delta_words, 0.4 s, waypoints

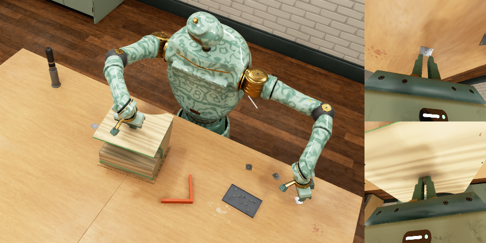R -97 1216 1027, 12 93 35, -95 0 32, 7. L 624 1409 848, 28 96 2, -6 0 100, 14. Camera 1442, 6 75 66, 100 -8 0

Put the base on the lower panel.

R left 1 down 3 away 1 tipaway 0 close 7 L right 0
